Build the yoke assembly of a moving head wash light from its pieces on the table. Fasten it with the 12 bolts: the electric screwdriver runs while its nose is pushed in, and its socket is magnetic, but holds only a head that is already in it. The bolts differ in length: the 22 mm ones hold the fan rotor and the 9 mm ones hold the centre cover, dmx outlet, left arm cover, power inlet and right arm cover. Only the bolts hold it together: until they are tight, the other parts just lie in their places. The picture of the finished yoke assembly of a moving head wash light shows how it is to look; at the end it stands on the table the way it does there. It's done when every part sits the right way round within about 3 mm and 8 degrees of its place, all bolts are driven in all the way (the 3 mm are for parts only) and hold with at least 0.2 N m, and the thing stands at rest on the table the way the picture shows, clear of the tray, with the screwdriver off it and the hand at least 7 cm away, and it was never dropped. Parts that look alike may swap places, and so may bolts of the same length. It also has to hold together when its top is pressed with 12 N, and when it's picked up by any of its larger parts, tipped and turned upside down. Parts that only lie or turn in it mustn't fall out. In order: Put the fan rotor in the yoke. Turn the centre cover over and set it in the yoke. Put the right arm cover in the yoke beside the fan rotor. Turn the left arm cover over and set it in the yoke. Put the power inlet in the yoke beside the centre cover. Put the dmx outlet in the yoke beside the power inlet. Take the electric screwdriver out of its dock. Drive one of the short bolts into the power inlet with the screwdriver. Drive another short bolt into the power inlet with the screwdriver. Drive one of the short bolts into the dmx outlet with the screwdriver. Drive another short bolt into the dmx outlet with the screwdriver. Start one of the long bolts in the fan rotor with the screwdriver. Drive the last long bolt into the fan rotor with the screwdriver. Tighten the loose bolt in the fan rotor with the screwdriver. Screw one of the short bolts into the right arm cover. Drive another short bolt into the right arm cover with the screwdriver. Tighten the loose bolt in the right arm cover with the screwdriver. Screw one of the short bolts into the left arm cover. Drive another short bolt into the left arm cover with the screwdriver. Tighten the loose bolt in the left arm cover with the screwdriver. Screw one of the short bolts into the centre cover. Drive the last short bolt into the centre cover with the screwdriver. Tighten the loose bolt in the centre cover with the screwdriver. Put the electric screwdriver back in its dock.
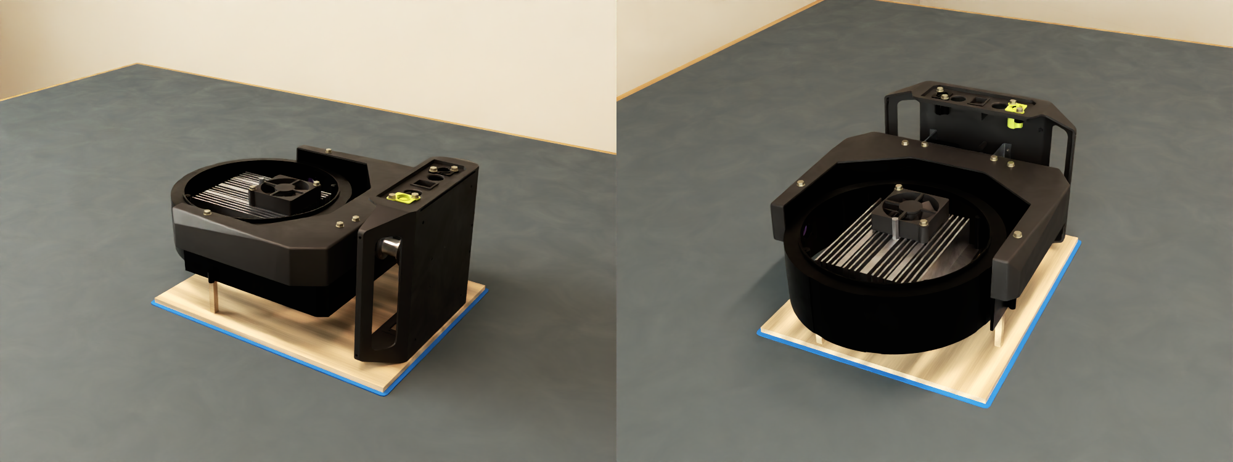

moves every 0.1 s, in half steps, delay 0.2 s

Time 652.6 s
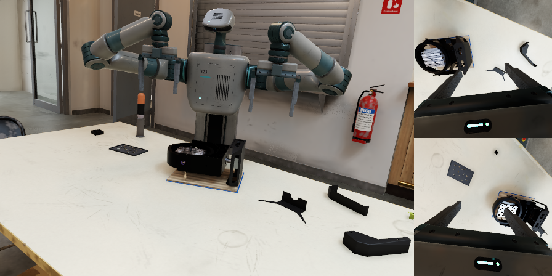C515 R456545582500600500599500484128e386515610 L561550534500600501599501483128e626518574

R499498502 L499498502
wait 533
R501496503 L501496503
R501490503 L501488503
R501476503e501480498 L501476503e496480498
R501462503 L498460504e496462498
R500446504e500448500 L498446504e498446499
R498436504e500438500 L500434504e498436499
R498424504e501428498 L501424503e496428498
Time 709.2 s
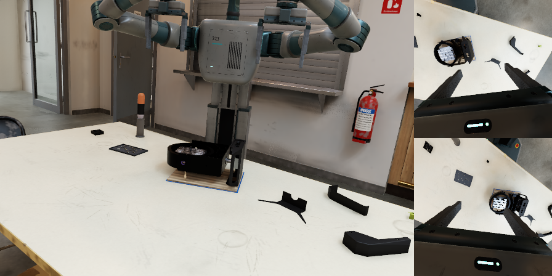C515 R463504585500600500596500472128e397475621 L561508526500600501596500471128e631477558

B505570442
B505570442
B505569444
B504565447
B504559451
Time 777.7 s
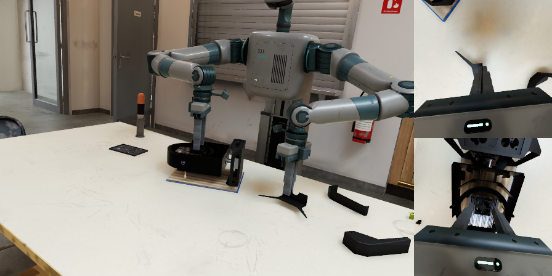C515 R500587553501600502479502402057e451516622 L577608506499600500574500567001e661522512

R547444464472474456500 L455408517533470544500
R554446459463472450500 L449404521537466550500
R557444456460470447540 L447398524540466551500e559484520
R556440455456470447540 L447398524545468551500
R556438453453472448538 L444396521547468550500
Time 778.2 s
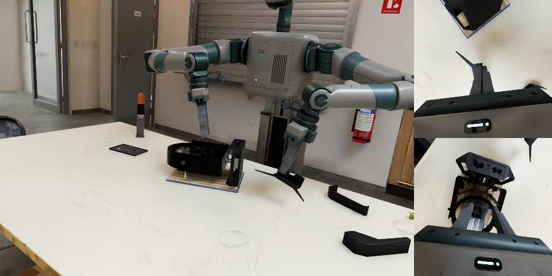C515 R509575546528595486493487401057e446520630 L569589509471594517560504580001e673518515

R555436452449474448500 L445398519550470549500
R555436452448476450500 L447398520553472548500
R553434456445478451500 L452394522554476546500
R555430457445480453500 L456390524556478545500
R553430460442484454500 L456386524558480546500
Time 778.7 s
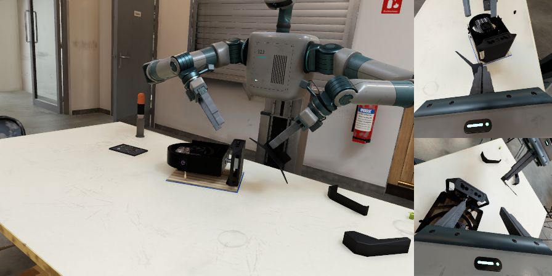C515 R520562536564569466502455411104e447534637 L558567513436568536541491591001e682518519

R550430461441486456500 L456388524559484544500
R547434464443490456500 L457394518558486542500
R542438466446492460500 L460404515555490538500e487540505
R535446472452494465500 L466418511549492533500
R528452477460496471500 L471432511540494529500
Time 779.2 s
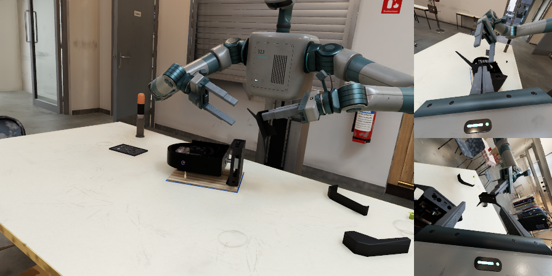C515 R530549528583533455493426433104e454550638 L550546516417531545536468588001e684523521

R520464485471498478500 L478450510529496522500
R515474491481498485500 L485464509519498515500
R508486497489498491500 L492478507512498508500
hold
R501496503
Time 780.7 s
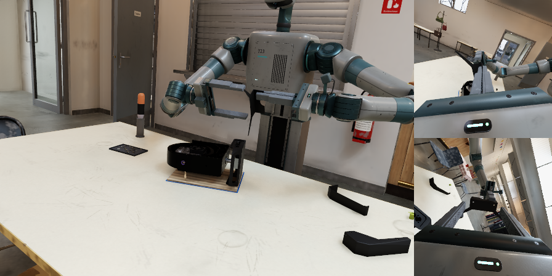C515 R536540523588500453477413457104e468565635 L544532518411499546540450577001e682530523

R522496490
R526494490502498501500
R524494491
R519496493
hold
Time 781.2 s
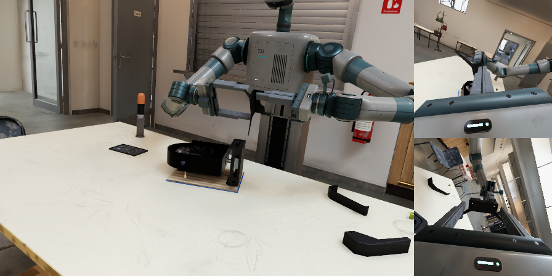C515 R540540520589501454478413456104e470564632 L544532518411499546540450577001e682530523

hold
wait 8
R501496503
R503496503
R505496504
R505496504
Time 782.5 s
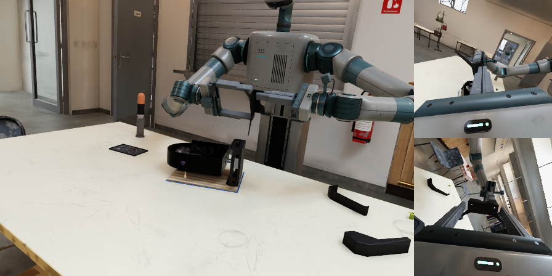C515 R541540519589501454478413456104e470564631 L544532518411499546540450577001e682530523

hold
hold
R499498502501500498482
hold
hold
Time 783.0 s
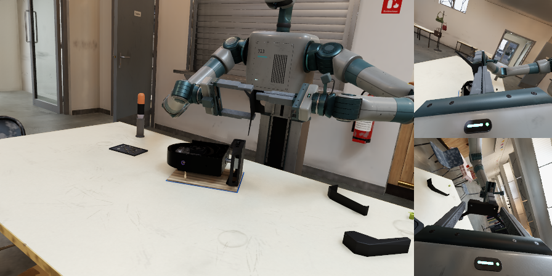C515 R542539520589501454478413456095e470564631 L544532518411499546540450577001e682530523

R499498502500500500500
hold
R500498504500500500494
hold
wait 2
R499498502
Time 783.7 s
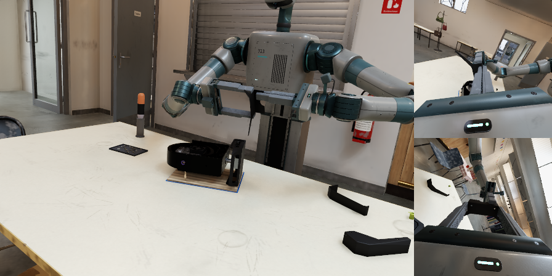C515 R542539520589501454478413456091e470564631 L544532518411499546540450577001e682530523

L499496502
L499496502499500502516
hold
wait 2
R500496504 L504498502
L515498496
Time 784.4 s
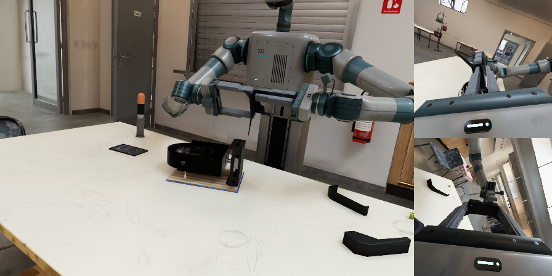C515 R542539519589501454478413455091e470564631 L544532518411499546540450577017e682531523

L527498488
L541498481
L545496479
L541496481
L530496487
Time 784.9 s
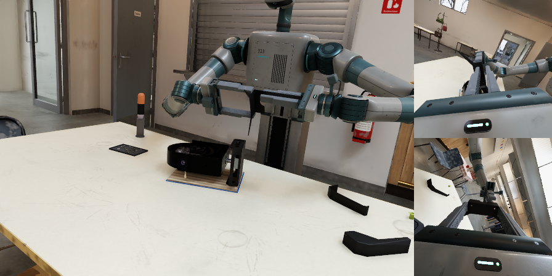C515 R542539520589501454478413455091e470564631 L550532514411499546540450577017e685529524

hold
hold
L501498503
hold
hold
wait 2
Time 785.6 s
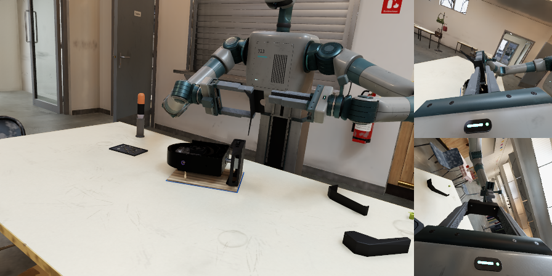C515 R542539520589501454478413455091e470564631 L554532512411499546540450577017e687528525

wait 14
L501498503500500500514
R493502510505500504500 L506504496498500495500
R485508518509502509500 L515514487496500489500
R469518534523504517500 L530532472491500481500
R453532551535506525500 L544550456489500471500
R434542569546506534500 L561568438485498460500
R420552584554508540500 L573580428482498452500
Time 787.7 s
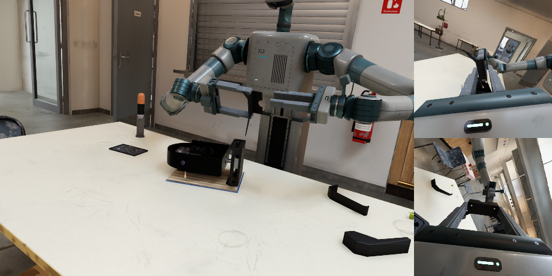C515 R539542523588510454482416449091e463559635 L557535509411506546537450578031e689525525

R410554591558510546500 L585588420479496449500
R408554592560514547500 L589590415480496447500
R409552588557516548500e433384531 L593592412480496447500e487472485
R414550582554518546500 L592592410480496447500
R426546572548520544500 L591590412478496446500
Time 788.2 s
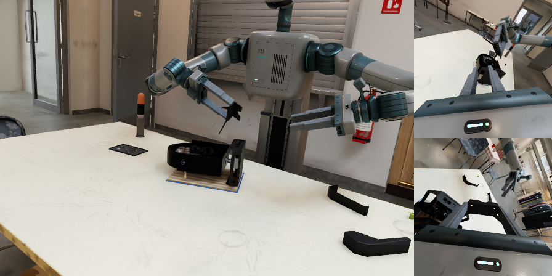C515 R522552540575552459499439420091e444537646 L573553493418541541518451585031e690518524

R439542562545522542500 L589588411478496446500
R467544544543522541500 L588584413478496446500
R491548529540524542500 L585582414478496446500
R521554507538524546500 L589582415477494445500
R544554491536526547500 L594586413476494447500
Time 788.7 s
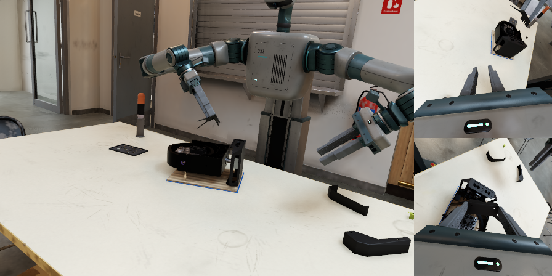C515 R510562552549583473499470405091e440521643 L592572474439573531499460592031e684516520

R559556481535528549500 L596584414476494447500
R565556477532530550500 L596584414476494447500
R557558482527524543500 L588578417475494449500
R543558489521518531500 L583574419476494452500
R527558495513512519500 L570562429480496458500
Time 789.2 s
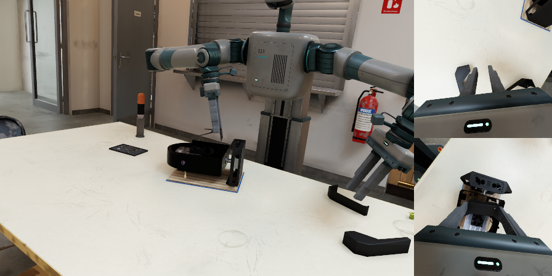C515 R520575549513599492485494401091e456513615 L612590455470594515483479596031e677516516

R519556498508508512500 L558550441483496466500
R512548499 L541534457486498474500
R506538501 L528524471489498482500
R504522502 L516512485
L507504494496500494500
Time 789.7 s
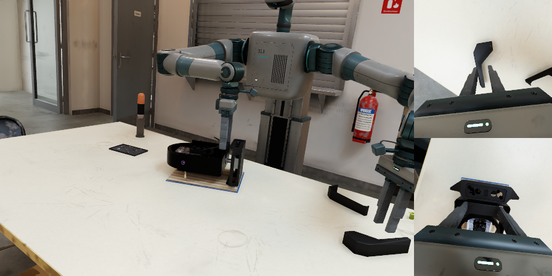C515 R525587548500600500478500402091e464517607 L625603441496600503477496597031e669519513

hold
hold
hold
hold
hold
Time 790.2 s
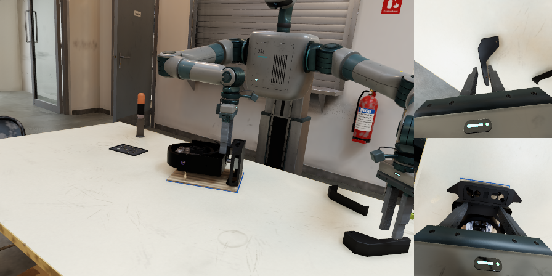C515 R525589547500600500478500402091e464518607 L627604439499600501476499597031e668519513

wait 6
R498498504499500497500
R496500505
R493502506500500496500
R493502506
R494502504
R495502502499500497500
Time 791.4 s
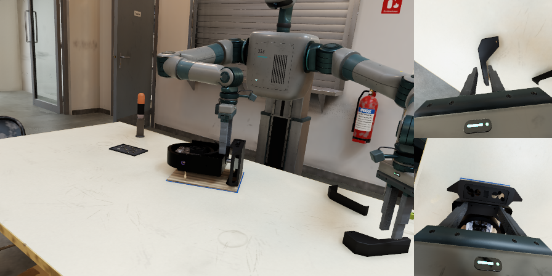C515 R525589548502600500478500402091e463519608 L627604439499600500477499597031e668519513

R497504503
hold
R498502504
R498502504
R498504504
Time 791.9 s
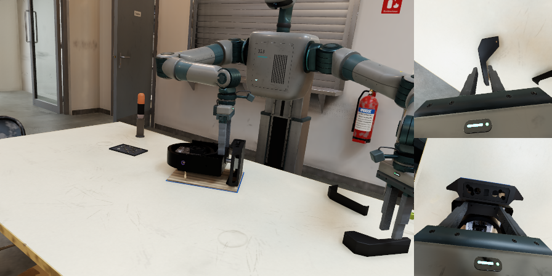C515 R524590548503600500478500402091e462519609 L627604439499600500477499597031e668519513

R498504504
R498504504
R498498504
hold
hold
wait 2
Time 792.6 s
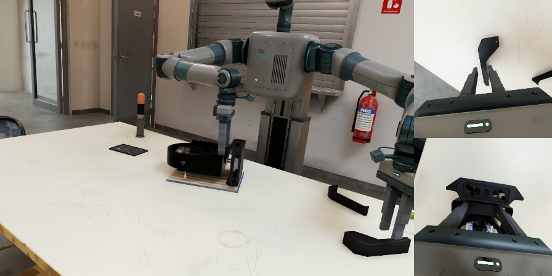C515 R524590548503600499478500402091e462520609 L627604439499600501477499597031e668519513

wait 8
R498498505
R495498506
hold
hold
hold
R496498505502500501514
R496498505502500501507
hold
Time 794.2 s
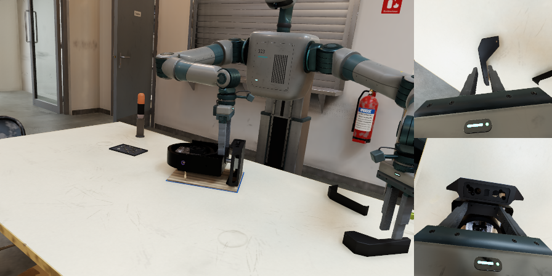C515 R524590548504600499478500402091e462520610 L627604439499600501477499597031e668519513

hold
hold
hold
hold
hold
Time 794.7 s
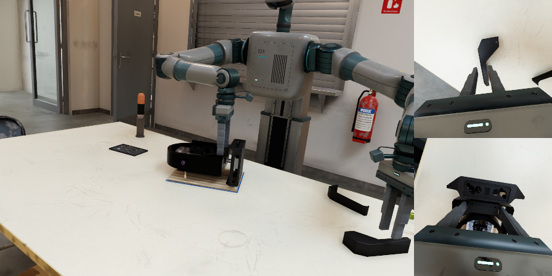C515 R523590548503600500478501402098e462519610 L627604439499600500477499597031e668519513

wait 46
L500500504
L504510506
L505520509
L507530508498498499500
L506532507
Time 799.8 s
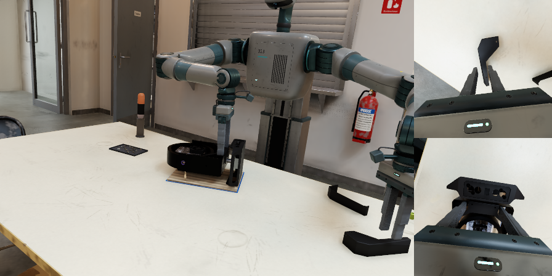C515 R524590548503600500478501402098e462519610 L627605440499600500477499597031e668520513

L502528505
L500520504
hold
hold
hold
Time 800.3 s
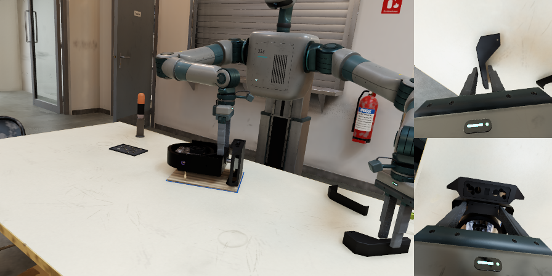C515 R524590548503600500478501402098e462519610 L628611440500600500476500597031e668522514

L501496503499500502485
hold
hold
L498498504500500500500
L498498504500500500497
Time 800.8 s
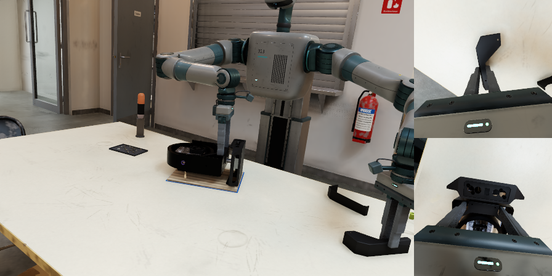C515 R524590548503600500478501402098e462520610 L628612440499600500476500597019e668522514

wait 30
R499488502 L499486502
R499476502 L499472502
R498456504 L499452506500502500500
R497440507 L497434512500506500500
R486438516500504500500 L486426526500516500500
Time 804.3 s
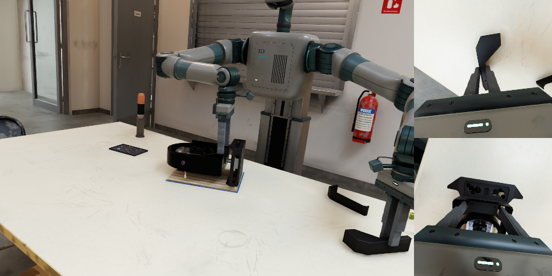C515 R523587548503600500478501402098e462518609 L628608440499600500476500597018e669521514

R473444525500508500500 L474422539500528500500
R452458542500512500500 L456422557500544500500
R433464555500518500500 L444418569500558500500
R416468569499522502500 L437414581503566499500
R406468580501524503500 L433410588503568499500
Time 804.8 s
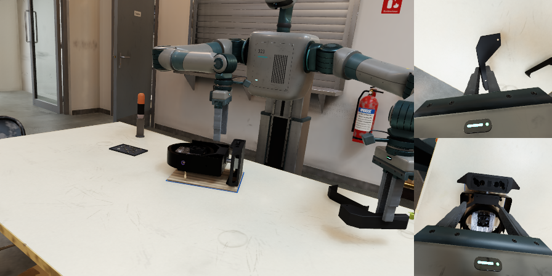C515 R517577554503600500472500404098e455512615 L622593448499600499499501600018e676514515

R403470588502526501500 L432408588503570499500
R403468588502526501500 L431408585502570501500
R403468583502528501500 L431410583502570501500
R402468581502526501500 L430416580502570501500
R402468581502528501500 L428430586503570499500
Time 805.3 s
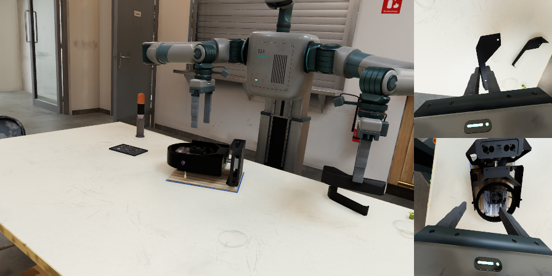C515 R497570571502600499455500411098e441508637 L608574466499600499547501588018e678508516

R403468583502526501500 L424444591503570499500e464482483
R402466581501528503500 L418464599503570499500
R402464581501526503500 L414480602502570501500
R404464581501528503500 L414494606502570501500
R407462583502526501500 L412498607502570501500
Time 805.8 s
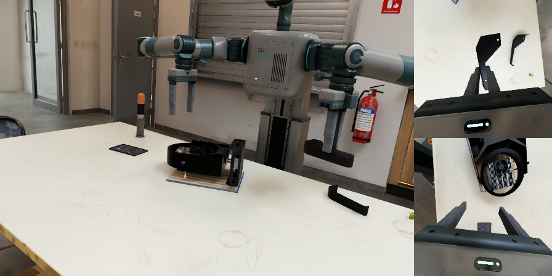C515 R476563587501600499438500422098e432503661 L592564485500600500585500553018e672505513

R411462580502526501500 L409498608503570499500e426506475
R415464576502524501500 L406498609501570498500
R425468563501520503500 L404496610500570500500
R438474553502516501500 L404496610502570501500
R457482542502512501500e501486547 L406496609502570501500
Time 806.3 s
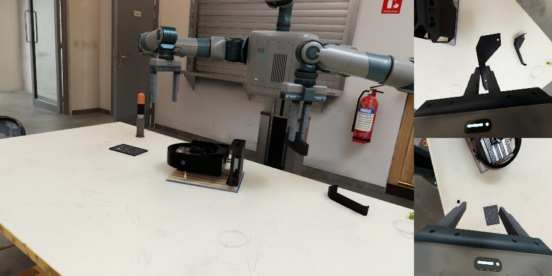C515 R457556603501600499425500434098e429500683 L573563507500600500600500504018e657507508

R472488529500510500500 L410496606502570501500
R485494518 L414496606502570501500
R494498508 L419500606502568501500
L419500606502568501500
L417498605500568500500
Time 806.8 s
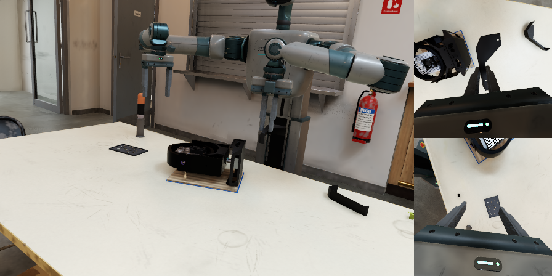C515 R451554609501600499421500439098e429498691 L555563528500600500591500459018e639507506

L416496607500570500500
L415494609500570500500
L414494608502570501500
L413496605502570501500
L412498601502568501500
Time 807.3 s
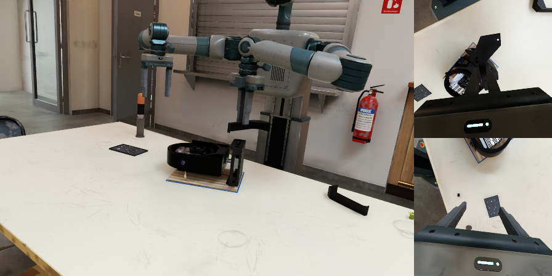C515 R450554609500600500421500439098e429498691 L537563550501600500560499420018e612508508

L416500594501564503500
L427508583501560503500
L441522572501558503500
L455544561500554500500
L464564550499552502500
